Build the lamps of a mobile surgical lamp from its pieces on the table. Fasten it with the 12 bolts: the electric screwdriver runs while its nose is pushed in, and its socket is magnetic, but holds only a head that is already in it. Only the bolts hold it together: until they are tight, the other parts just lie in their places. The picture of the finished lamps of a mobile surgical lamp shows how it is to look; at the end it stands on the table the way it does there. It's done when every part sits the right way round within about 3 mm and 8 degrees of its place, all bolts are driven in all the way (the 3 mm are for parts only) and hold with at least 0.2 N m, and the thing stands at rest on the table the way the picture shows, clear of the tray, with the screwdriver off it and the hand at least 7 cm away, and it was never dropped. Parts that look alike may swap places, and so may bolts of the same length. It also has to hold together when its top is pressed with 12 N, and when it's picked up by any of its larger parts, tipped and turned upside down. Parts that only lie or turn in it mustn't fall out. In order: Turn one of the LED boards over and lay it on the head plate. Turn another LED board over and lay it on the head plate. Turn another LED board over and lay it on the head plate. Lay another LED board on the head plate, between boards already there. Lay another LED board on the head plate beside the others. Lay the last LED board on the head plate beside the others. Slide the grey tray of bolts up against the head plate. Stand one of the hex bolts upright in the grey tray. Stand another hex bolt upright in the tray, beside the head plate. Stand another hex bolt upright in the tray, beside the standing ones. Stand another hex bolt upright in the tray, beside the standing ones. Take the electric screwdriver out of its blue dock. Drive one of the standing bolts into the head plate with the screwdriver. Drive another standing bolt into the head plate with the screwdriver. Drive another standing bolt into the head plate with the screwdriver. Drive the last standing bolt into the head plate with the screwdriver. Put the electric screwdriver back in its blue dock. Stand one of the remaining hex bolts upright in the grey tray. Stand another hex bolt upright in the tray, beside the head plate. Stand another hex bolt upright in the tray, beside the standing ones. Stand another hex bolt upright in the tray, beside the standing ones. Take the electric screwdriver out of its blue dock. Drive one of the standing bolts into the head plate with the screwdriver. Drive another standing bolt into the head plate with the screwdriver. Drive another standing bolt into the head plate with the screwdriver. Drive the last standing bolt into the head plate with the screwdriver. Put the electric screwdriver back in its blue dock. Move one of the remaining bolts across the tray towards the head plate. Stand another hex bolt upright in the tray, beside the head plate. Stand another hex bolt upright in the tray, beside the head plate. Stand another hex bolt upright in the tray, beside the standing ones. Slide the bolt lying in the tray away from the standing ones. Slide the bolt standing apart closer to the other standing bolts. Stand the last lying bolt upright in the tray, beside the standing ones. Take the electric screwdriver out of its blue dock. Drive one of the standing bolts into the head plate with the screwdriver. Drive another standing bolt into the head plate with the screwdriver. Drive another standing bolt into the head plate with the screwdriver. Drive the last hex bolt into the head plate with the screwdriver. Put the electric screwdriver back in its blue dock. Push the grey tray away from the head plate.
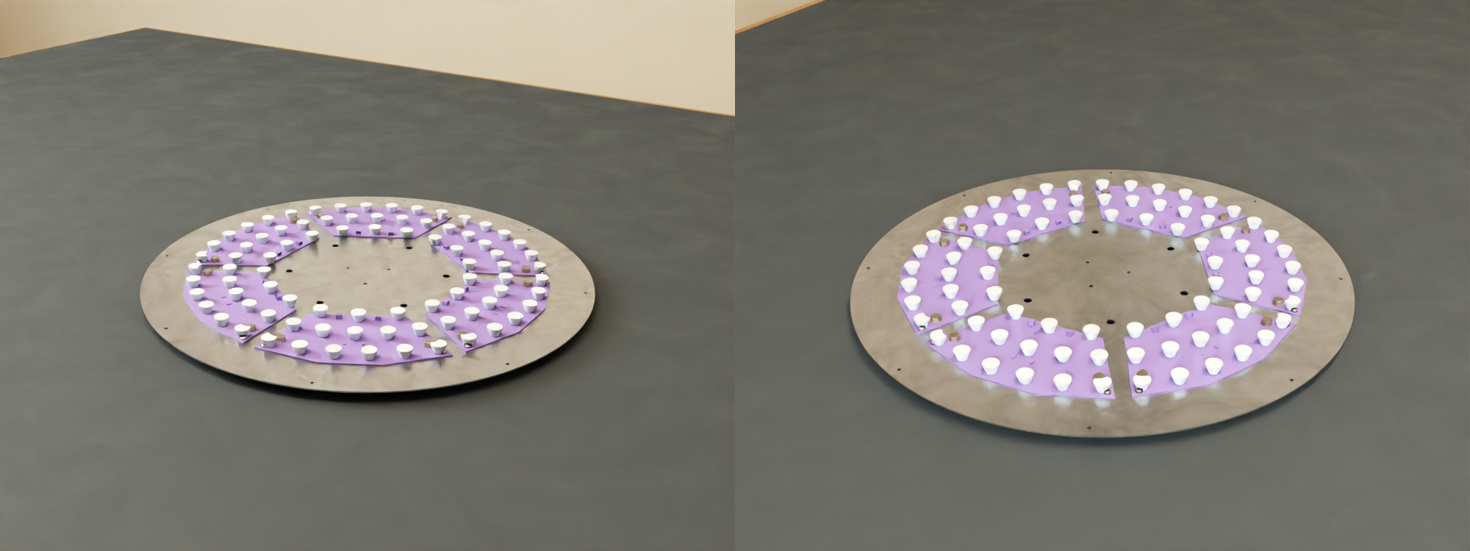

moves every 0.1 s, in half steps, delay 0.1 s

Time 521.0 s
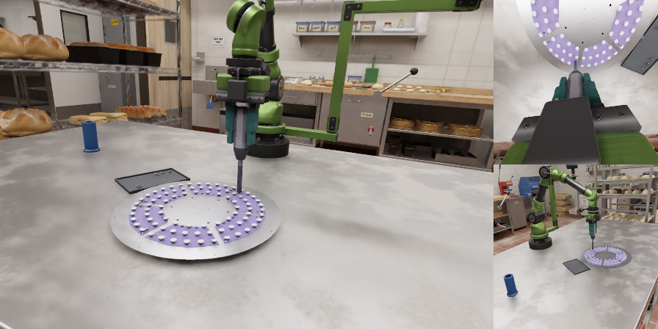C518 R497535396500600501405500531030e506441464

hold
R501502502
hold
R498502501
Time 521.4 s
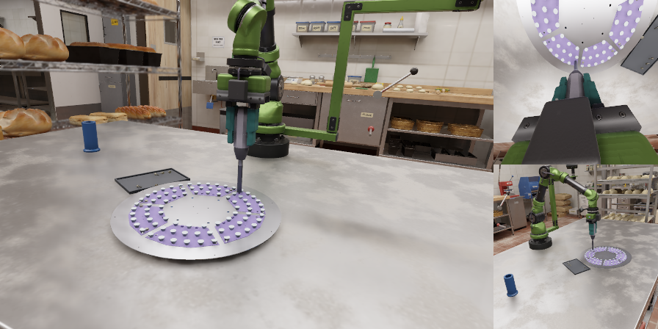C518 R497535397500600501405499531030e506441464

R498502499
R497502497
hold
R499502498
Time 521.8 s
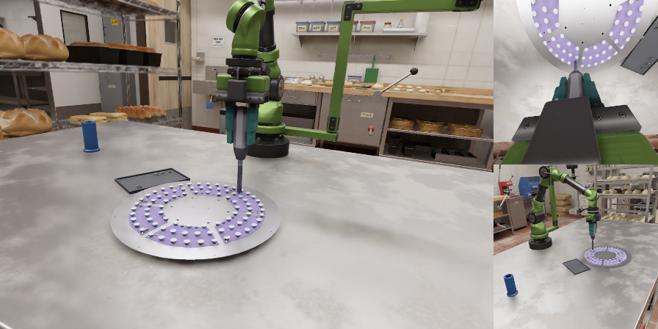C518 R497535396500600501405500531030e506441464

R500502500
R500504500
R500506500
R500508500
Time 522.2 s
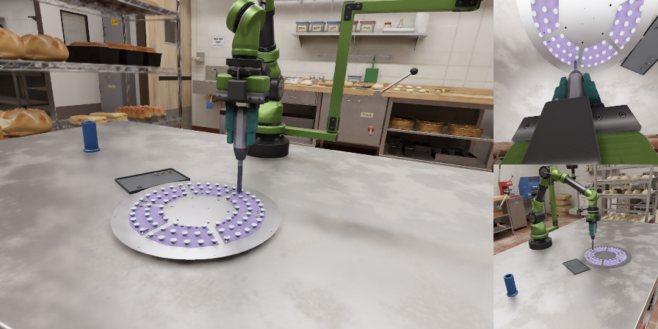C518 R497535397500600501405500531030e506441464

R500510500
R500510500
hold
hold
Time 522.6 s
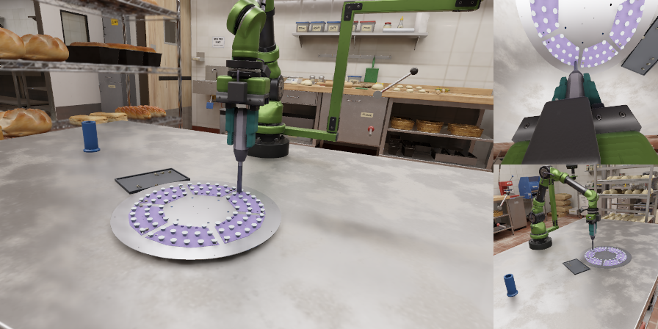C518 R497535397500600501405500531030e506441464

hold
hold
hold
hold
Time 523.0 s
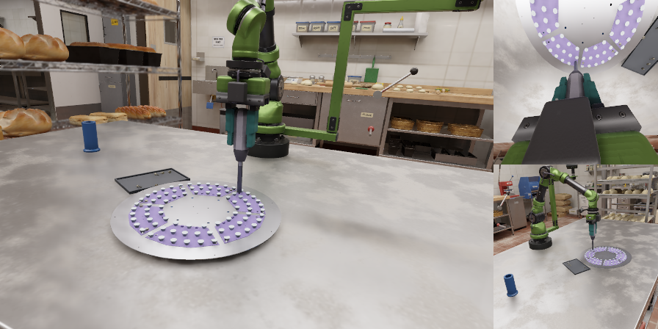C518 R497536397500600501405500531030e506441464

R500508500
hold
hold
R500508500
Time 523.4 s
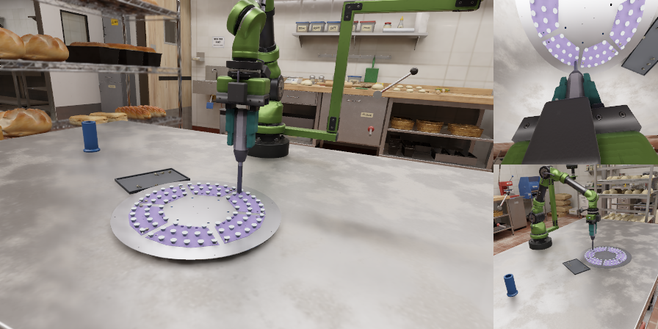C518 R497536397500600501405500531030e506441464

hold
hold
hold
R500508500
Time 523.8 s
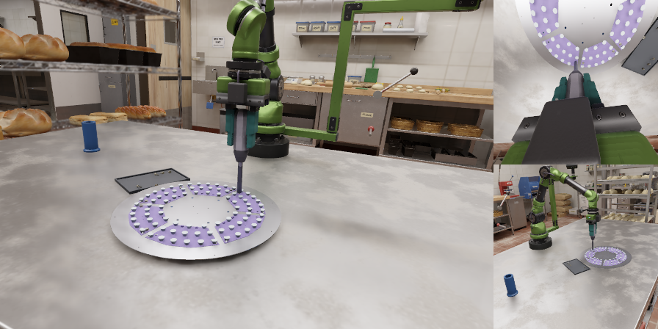C518 R497536397500600501405500531030e506441464

hold
hold
hold
R500508500
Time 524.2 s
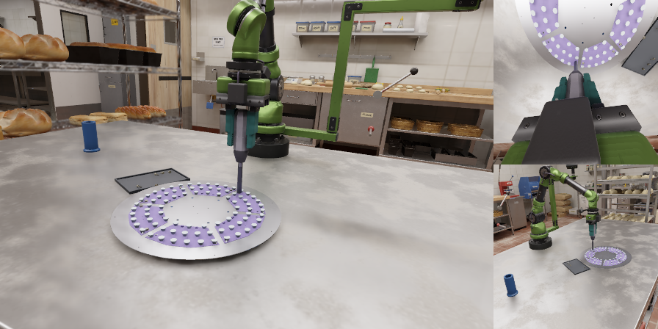C518 R497536397500600501405500531030e506441464

hold
hold
hold
hold
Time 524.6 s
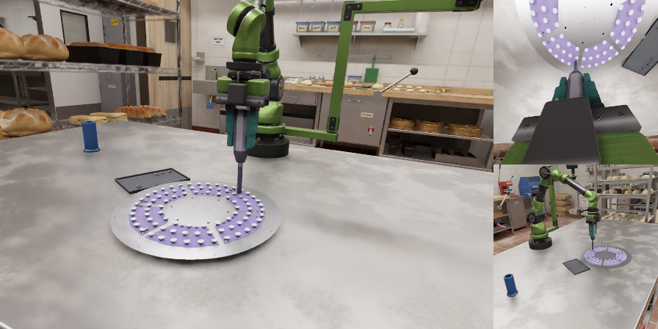C518 R497536397500600501405500531030e506441464

hold
hold
hold
R500508500
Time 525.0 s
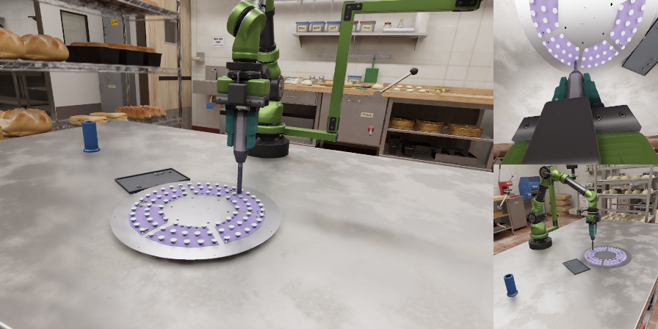C518 R497536397500600501405500531030e506441464

hold
hold
hold
hold
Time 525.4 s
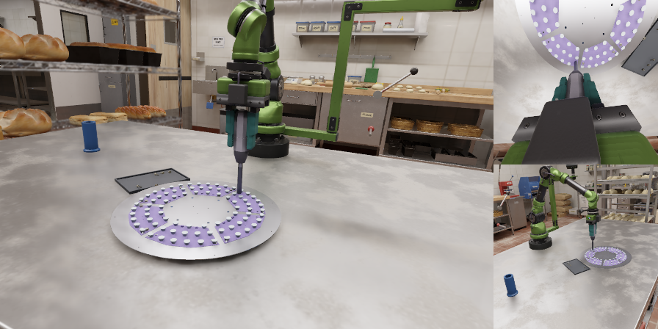C518 R497536397500600501404500530030e506441464

hold
hold
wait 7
R500494500
R500468500
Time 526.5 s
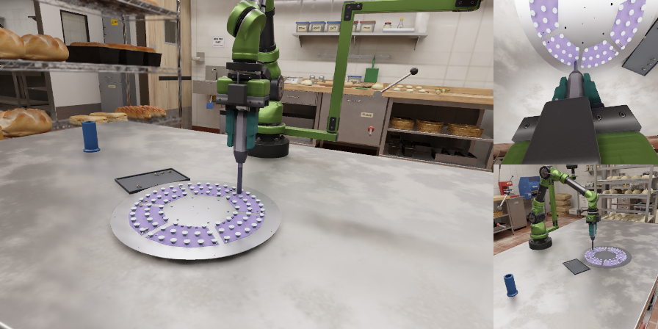C518 R497536397500600501405500531030e506441464

R500458500
R499468498
hold
R500498500
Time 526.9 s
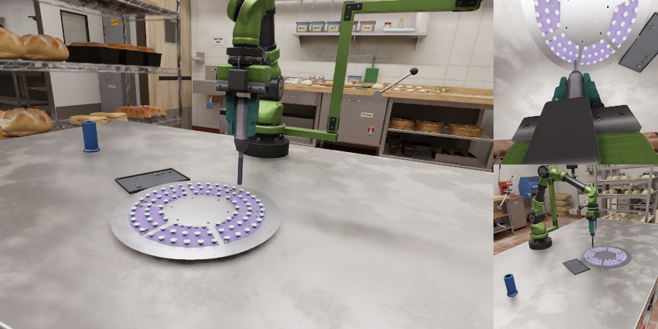C518 R497530396500600501405500531030e507440466

hold
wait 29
R492498502498494501500
R472498505496482501500
R447498510494468502500
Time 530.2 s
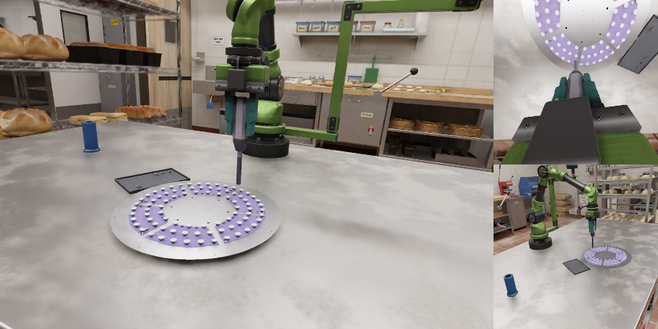C518 R494530397500600499403500525030e506440467

R421498515492452500500
R405498517488440501500
R398498521487436499500
R396498522487434499500
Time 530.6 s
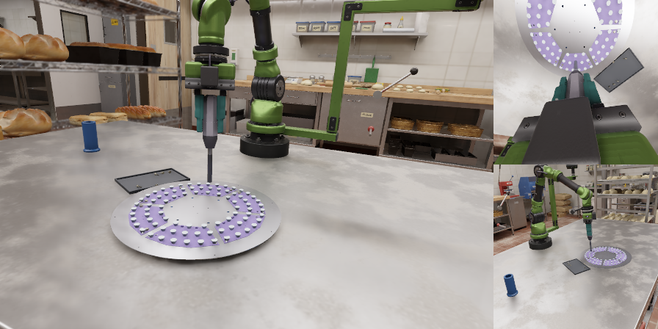C518 R475530401502600491401500484030e500439471

R397496524489434497500
R400498523488436495500
R406500521490438494500
R426508518493448496500
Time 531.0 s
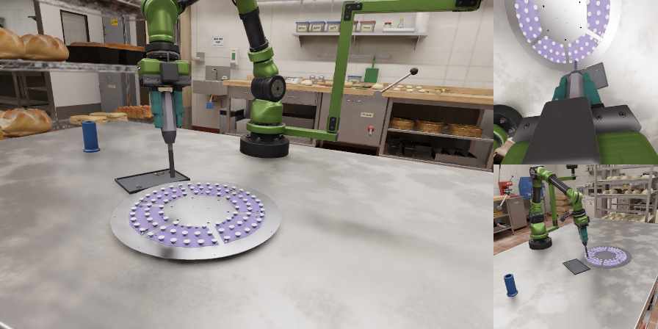C518 R456530405510598485417500445030e492442473

R457520509495468497500
R486524502498484499500
R498512499
hold
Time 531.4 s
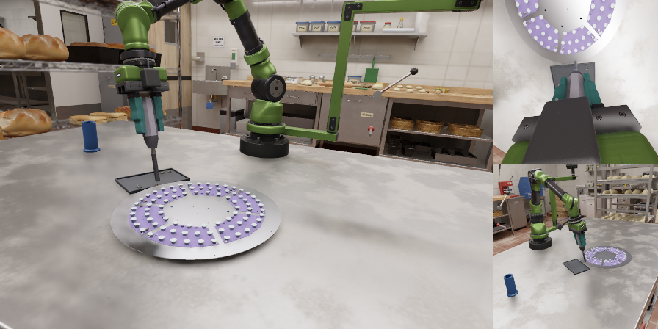C518 R448534407515598485430500428030e482446472

R500498500
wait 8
R497500503
R493502506
R492504508
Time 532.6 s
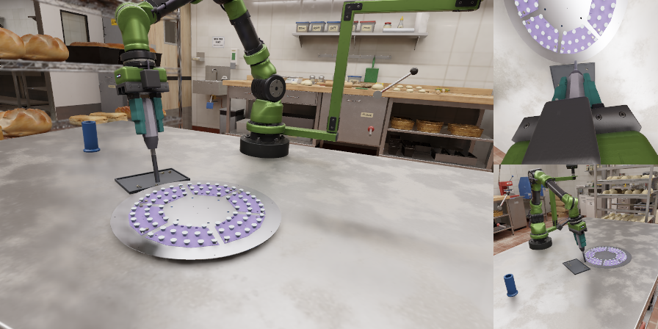C518 R448534407515598485430500428030e482446472

R495504505
R498504501
hold
R500502500
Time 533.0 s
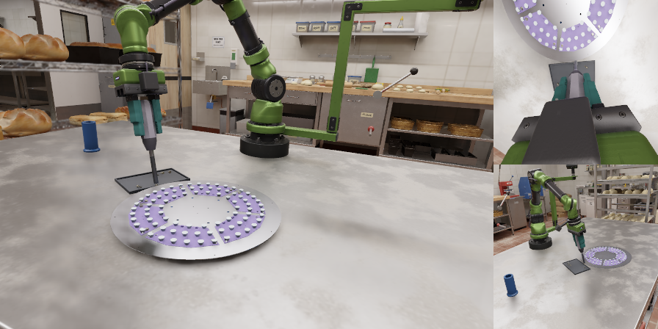C518 R447535408515598485430500428030e482446472

R500504500
hold
R500498500
hold
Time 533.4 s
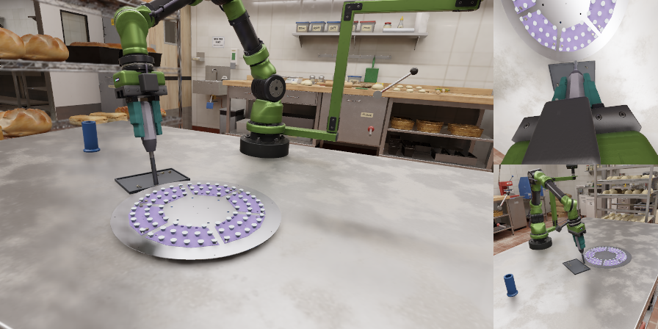C518 R447536408515598485430500428030e481447472

hold
hold
hold
hold
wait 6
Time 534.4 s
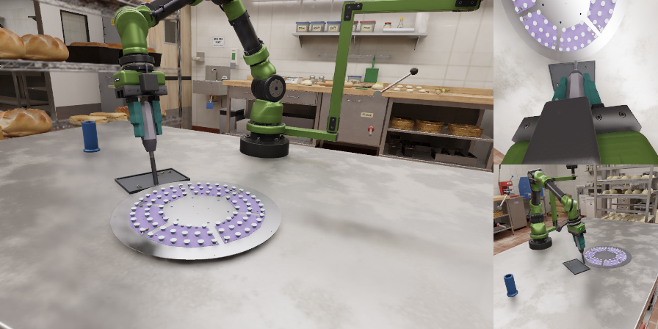C518 R447536408515598485430500428030e482447472

R498500501
R496502501
R499504502
R501504504
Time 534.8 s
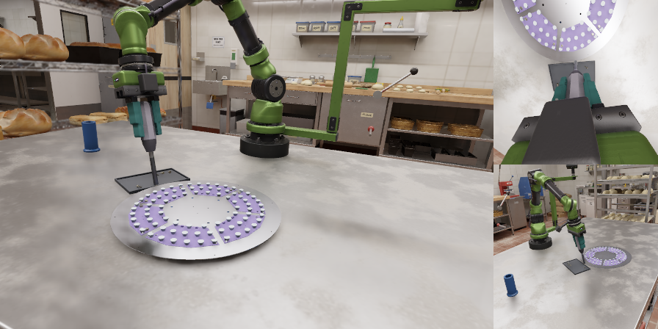C518 R446536408516598485430500428030e481447472

R505502503
R504500501
R504500499
R503500495
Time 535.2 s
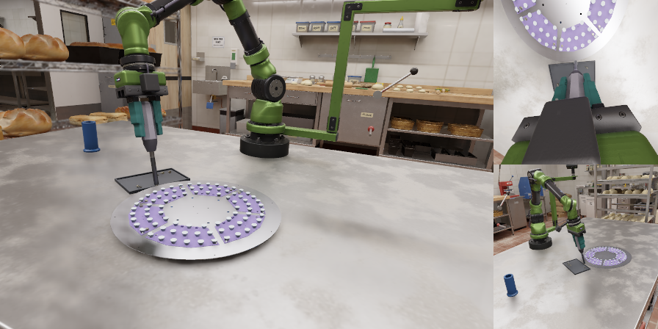C518 R447536408515598485430499428030e482446472

R501500496
R499502496
R497502497
R496500499
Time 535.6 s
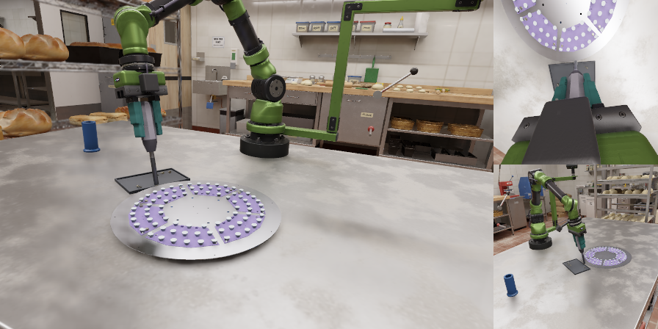C518 R447536408516598486430501428030e481447471

R496502501
R497502503
R499500504
R501500504
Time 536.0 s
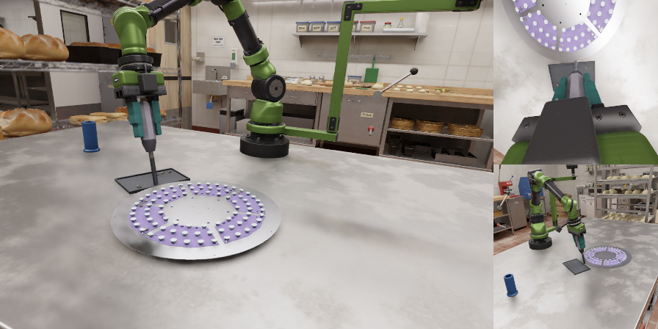C518 R446536408516598485430500428030e481447472

R502500501501500502500
R502500499
hold
R499500498
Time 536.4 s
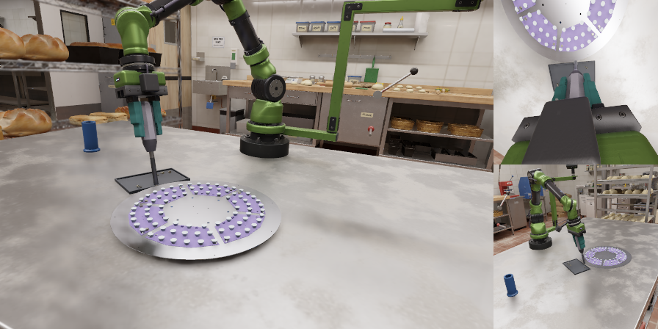C518 R447536408515598485430499428030e482446472

hold
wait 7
R500502500
R501508498
R501510498
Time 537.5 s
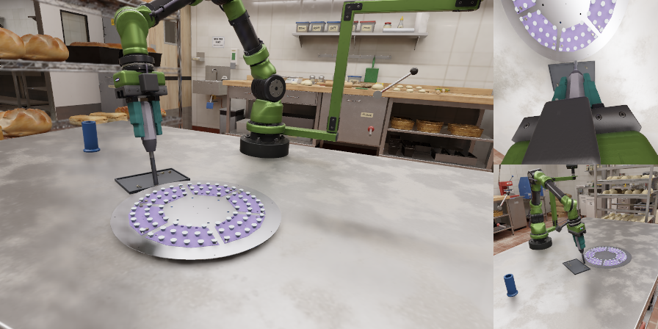C518 R447536408515598485430500428030e481447472

hold
R502508499
hold
R500498500
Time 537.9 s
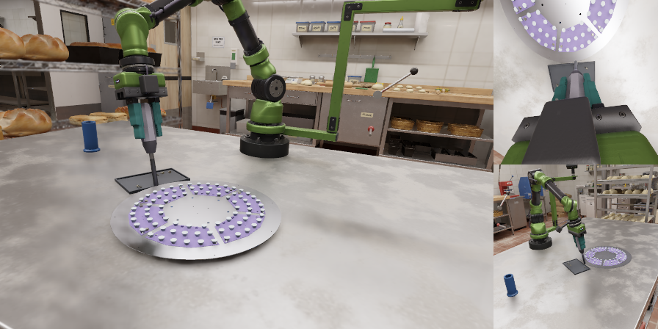C518 R447537408515598485430500428030e481447472

R499482502
R500470500
R504464493
R510474491
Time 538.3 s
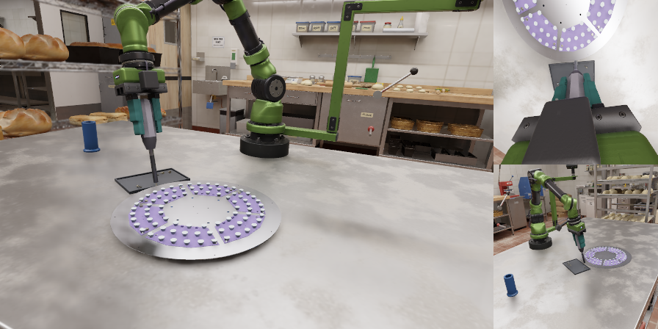C518 R447533408515598485430500428030e482446472

hold
R501496498
hold
R500498500
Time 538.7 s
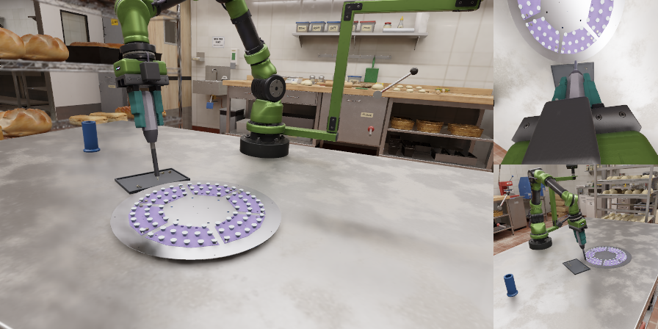C518 R448530406515598485430500428030e484445472

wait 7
R507496496501506502500
R522496488502518501500
R541496476505536503500
R562498467505554503500
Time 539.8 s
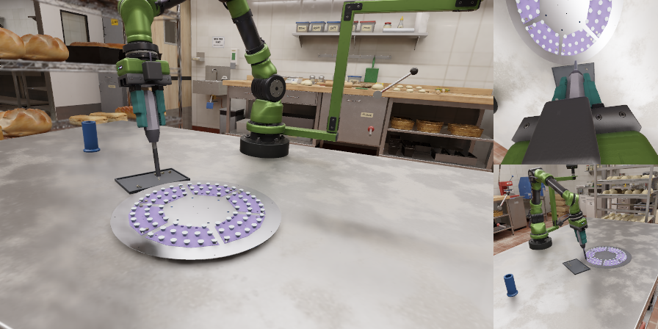C518 R450530405513598485426500433030e485444472

R574496459507566504500
R579496456509570502500
R581496453509572502500
R581496455508574500500
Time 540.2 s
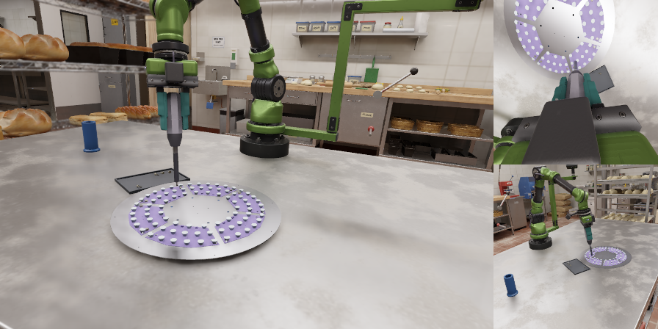C518 R465530397504599487404500472030e495442468

R583496455508574500500
R585494454508574498500
R586492456507576496500
R584494457507576496500
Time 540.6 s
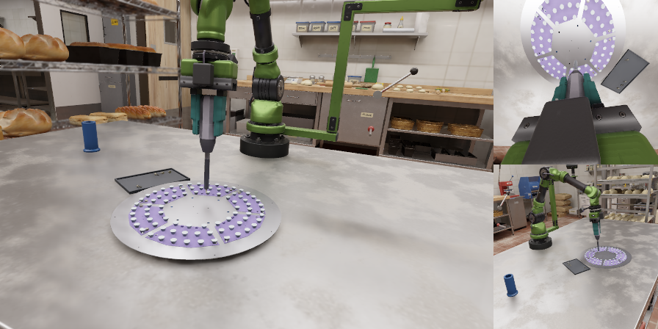C518 R483529387498600493404500527030e503443461

R582496457507570494500
R576498461505564495500
R559506472503550495500
R536516486501528498500
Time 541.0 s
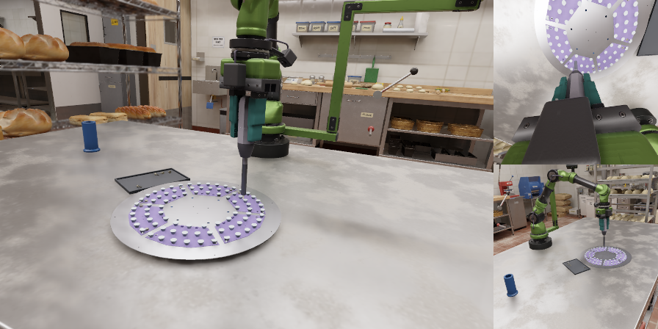C518 R503528377500600499434501575030e511448451

R514516496499512498500
R504510501
hold
R500498500
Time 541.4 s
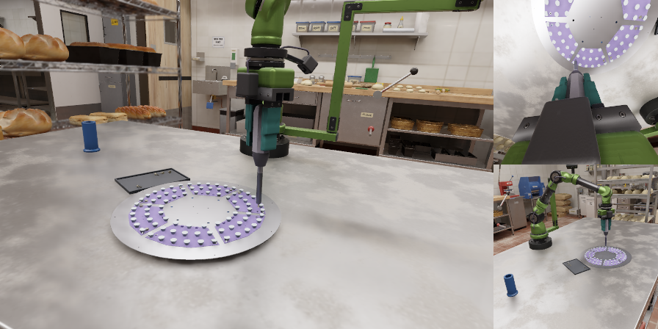C518 R506531376501600500441501581030e512449450

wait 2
R500498500502502501500
hold
R500492500500500500500
R500484500
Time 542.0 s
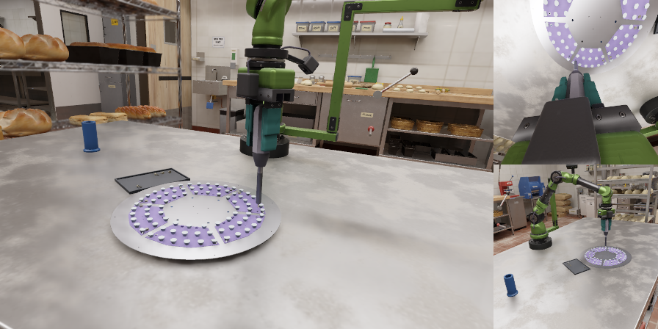C518 R506531376501600501441500581030e512449450

R500482500
R500484500
hold
hold
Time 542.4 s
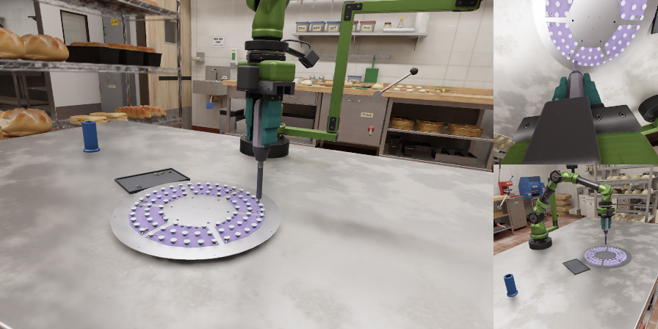C518 R506528376501600500441500581030e512448450

R500498500
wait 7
R500500500
R500506500
R500510500
R501510502
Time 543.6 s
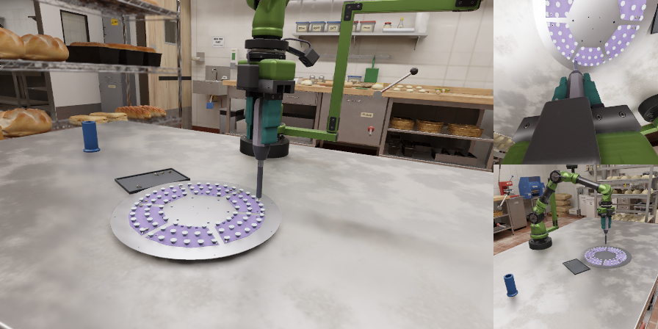C518 R506528376501600500441500581030e512448450

R499510502
R498510501
R500510500
R500510500
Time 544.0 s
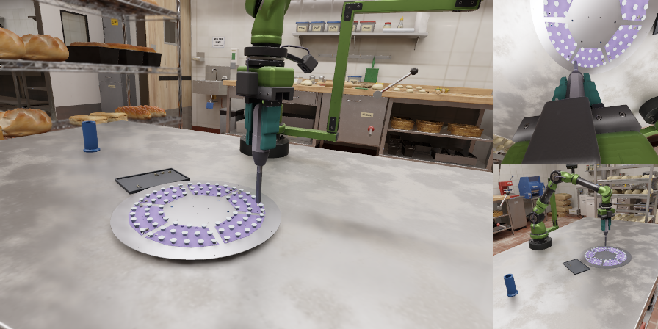C518 R506531377501600500441500581030e512449450

R499510498
R499508498
R500506500
R502504499
